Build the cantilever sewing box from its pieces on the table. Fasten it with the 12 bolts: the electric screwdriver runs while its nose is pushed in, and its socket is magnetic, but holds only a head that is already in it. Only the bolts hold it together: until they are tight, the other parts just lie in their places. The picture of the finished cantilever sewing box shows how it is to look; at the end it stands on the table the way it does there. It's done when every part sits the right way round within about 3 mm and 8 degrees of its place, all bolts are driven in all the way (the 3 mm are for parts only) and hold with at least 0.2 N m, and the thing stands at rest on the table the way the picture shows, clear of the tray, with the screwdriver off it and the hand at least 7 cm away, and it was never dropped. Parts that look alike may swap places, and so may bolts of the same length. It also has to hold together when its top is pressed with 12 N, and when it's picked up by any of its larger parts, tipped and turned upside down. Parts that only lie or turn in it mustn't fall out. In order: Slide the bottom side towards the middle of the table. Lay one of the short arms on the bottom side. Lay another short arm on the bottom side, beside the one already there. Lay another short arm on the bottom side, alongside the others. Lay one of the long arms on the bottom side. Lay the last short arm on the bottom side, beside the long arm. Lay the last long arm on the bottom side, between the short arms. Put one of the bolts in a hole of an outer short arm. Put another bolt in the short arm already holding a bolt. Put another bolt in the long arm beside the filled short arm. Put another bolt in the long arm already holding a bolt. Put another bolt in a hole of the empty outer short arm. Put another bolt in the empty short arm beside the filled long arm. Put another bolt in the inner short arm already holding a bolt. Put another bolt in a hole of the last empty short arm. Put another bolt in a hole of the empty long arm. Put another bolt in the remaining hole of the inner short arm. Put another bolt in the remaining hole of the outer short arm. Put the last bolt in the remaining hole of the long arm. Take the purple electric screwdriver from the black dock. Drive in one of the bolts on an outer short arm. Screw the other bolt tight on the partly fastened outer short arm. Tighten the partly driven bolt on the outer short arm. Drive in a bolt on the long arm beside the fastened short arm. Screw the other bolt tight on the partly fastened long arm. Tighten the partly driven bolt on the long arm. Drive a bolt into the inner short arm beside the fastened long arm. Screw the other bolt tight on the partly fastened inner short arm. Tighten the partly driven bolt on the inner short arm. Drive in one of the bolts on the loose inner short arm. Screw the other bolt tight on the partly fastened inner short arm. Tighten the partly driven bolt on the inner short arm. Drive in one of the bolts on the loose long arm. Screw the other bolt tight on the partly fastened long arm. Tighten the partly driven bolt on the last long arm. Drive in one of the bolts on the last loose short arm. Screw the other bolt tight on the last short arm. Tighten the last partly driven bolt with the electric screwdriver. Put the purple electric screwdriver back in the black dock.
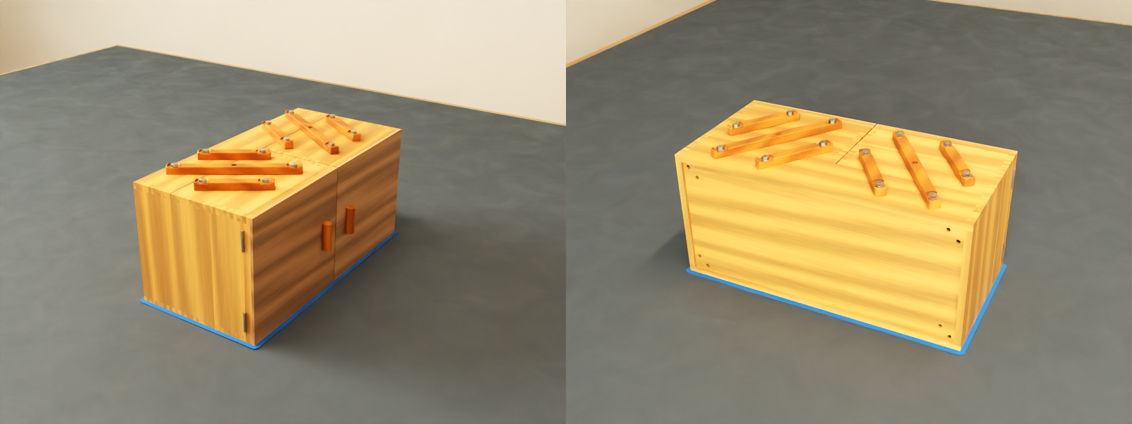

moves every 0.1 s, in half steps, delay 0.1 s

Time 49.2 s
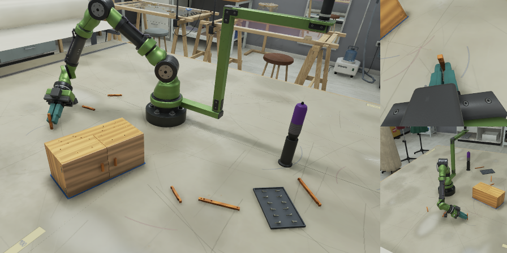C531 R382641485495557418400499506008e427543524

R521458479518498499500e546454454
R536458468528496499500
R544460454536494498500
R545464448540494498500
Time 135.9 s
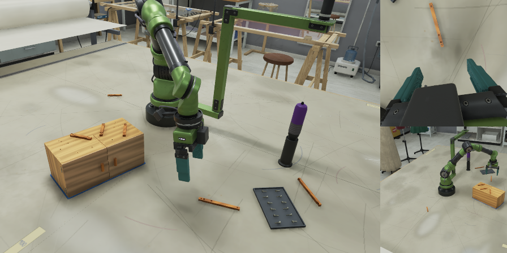C531 R513622403513599496468500405094e477533472

R513502487
R504502496498498498500
hold
hold
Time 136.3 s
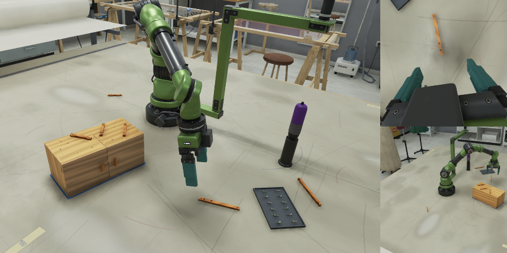C531 R516622401517598495473500404094e476536469

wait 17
R500500500500500500495
R508504498500500498500
R520512495500500494500
R536524494497500486500
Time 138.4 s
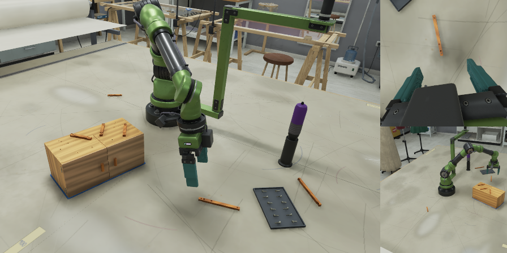C531 R517623401518598495473500404094e476536469

R550534491493500478500
R556538491490500470495
R554536489490500464500
R546536490490500462495
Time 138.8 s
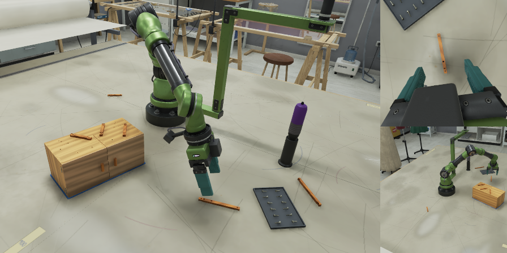C531 R527630399535593490473500404084e473540465

R540542492490500464500
R528544497493500472495
R514540499495500484500
R504526500498500494495
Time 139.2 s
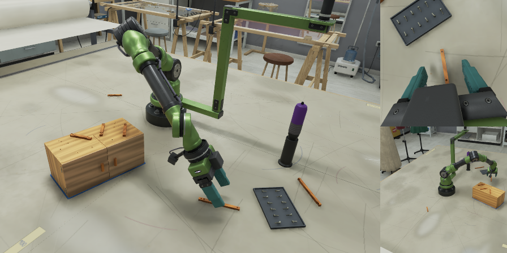C531 R534639398554583485473500404074e464549460

hold
R500502500500500500495
hold
R500502502500500500495
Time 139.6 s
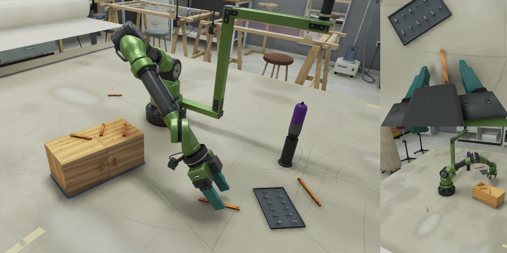C531 R535641398556582484473500404064e463552458

hold
R500500500500500500495
hold
R500500500500500500495
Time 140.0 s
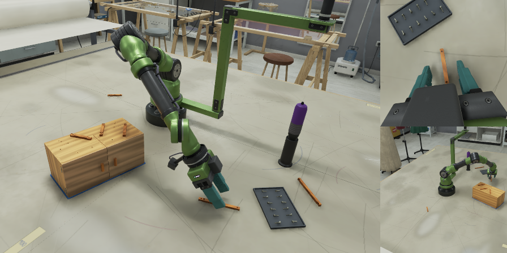C531 R535641398556582484473500404054e462552458

hold
R500502500500500500496
R500506500
R500512500500500500496
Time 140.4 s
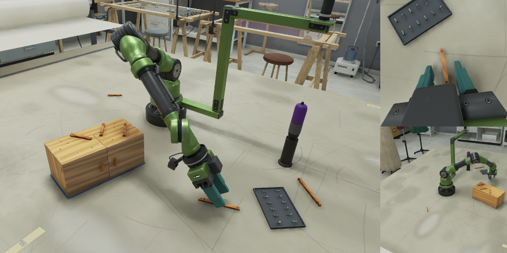C531 R535641398556582484473500404045e462552458

R500514500
R502512498500500500496
R502510498
R500510498500500500496
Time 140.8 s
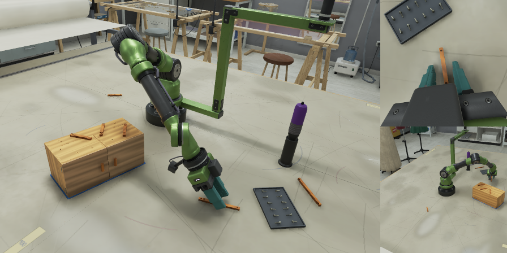C531 R535644398556582485473500404037e463554457

R498508500
R500506500500500500496
R500504500
R500502500500500500496
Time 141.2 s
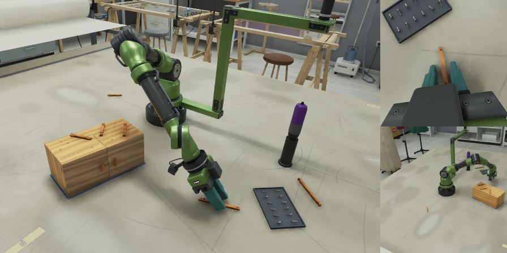C531 R535645397556582485473500404029e463555457

hold
R500504500500500500496
hold
R500504500500500500496
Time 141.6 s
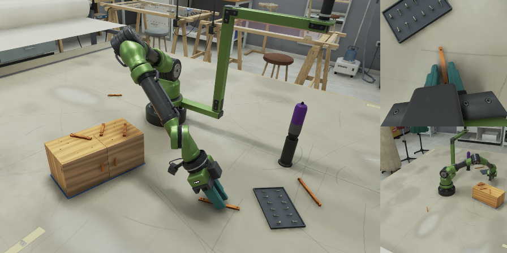C531 R535645397556582485473500404022e463555457

hold
R500504500500500500496
hold
R502504500500500500496
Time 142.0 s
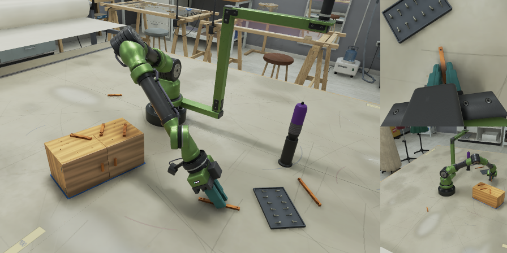C531 R535645397556582485473500404014e462555457

hold
R502504500500500500497
hold
hold
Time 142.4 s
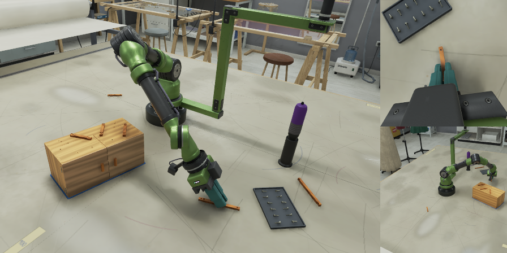C531 R535645397556582485473500404008e462555457

hold
R502504500500500500497
R502504500500500500506
hold
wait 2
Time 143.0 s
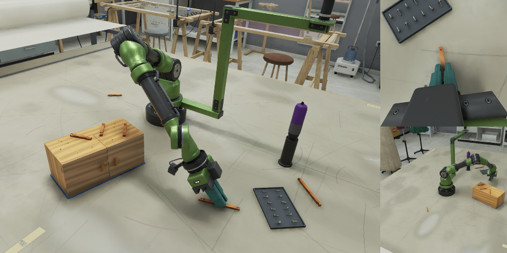C531 R535645397556582485473500404008e463555456

hold
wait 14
R500500502500500502500
R496486504500498504500
R489470511503494510500
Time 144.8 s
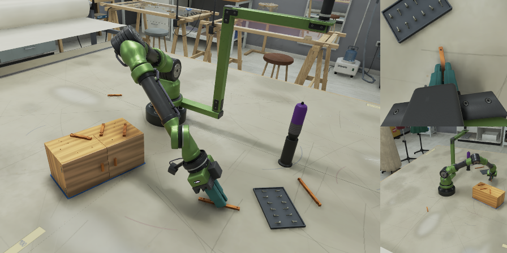C531 R535645398555582485474500404008e463555457

R477462527505486520500
R470466542508480532500
R466474548506476540500
R464480548506474544500
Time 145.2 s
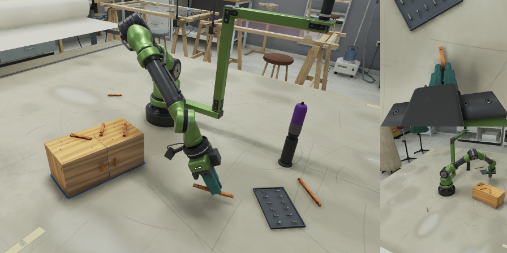C531 R530638404541591493484500401008e467546461

R460484548504474544500
R456484546502472546500
R456486538499472550500
R459488530497472552500
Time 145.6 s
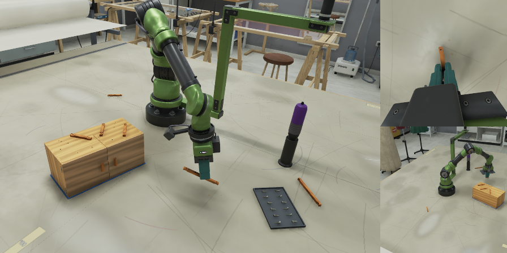C531 R521635414510599500504500400008e477537468

R463488522493472554500
R465486512489472555500
R470486500487472555500
R473486489485474555500
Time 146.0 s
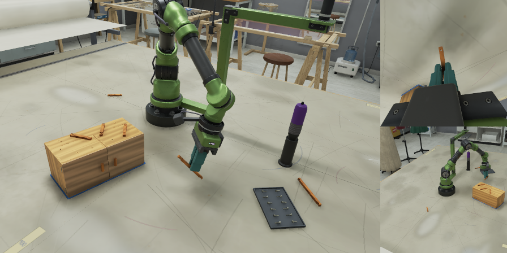C531 R513632418472596492525499403008e489532472

R475488483481474555500
R475490481479474555500
R475498481477474551500
R479510481476476545500
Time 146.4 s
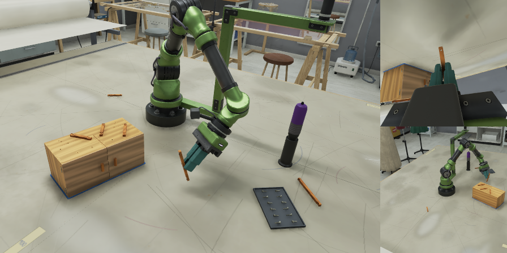C531 R508630414440575471543500410008e502533473

R485524487482484531500
R494530492491492516500e519530475
R496520498496496506500
hold
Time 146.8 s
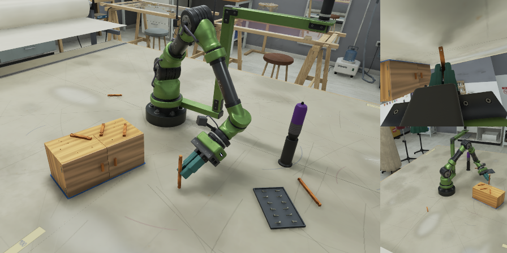C531 R505634412431558457552500415008e510539470

R500500500500500500500
hold
hold
hold
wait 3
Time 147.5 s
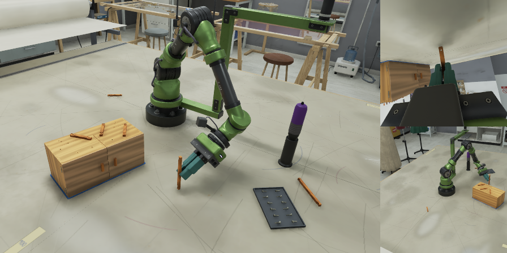C531 R505635412431558457552500415008e510540469

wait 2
R500502500
R500504500
R500504500
hold
R500502500
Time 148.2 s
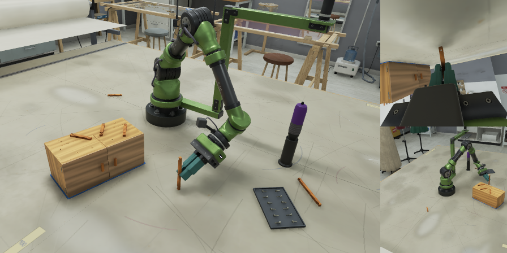C531 R505635412431558457552500415008e510540469

R500504500
R500504500500500500518
hold
hold
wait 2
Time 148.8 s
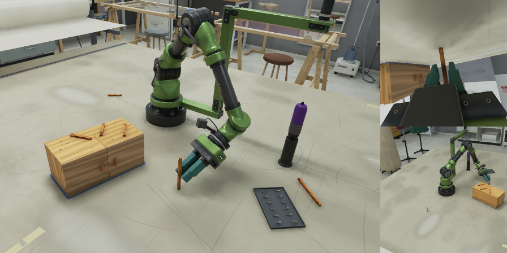C531 R505636412431558457552500415026e510540468

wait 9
R500500500500500500505
R500498498504500494500
R500498498509500486506
R500496500519500471500
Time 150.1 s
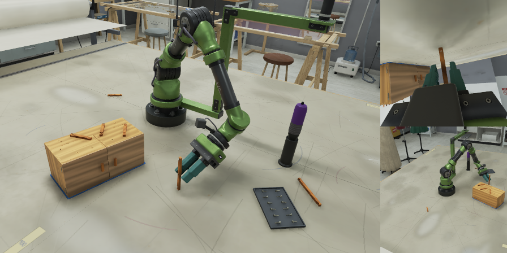C531 R505636412433561458552500415026e509540468

R498496500526500461504
R498494500530500452500
R498492498530500450500
R498492496530500450500
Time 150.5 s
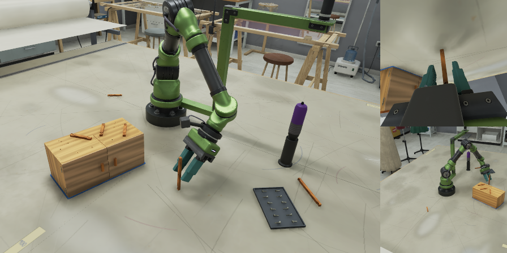C531 R505635412454584472552500415036e496534471

R498492496532500450500
R498492498531500448500e414512492
R498494498531500448504
R496494498531500448500
